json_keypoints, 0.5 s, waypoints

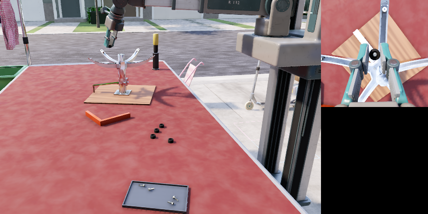R 748 -234 244, 27 -35 -90, -80 -60 0, 18. Base. Camera 783 1169 456, -19 -91 -36, -98 20 0
{"arm": {"points": [716.2, -192.0, 351.8, 763.3, -223.0, 244.2, 733.1, -245.5, 244.1]}, "base": [0.0, 0.0, 0.000]}

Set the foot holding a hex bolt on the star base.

{"arm": {"points": [738.0, -252.3, 333.1, 783.1, -287.9, 226.4, 755.6, -306.8, 226.3]}}
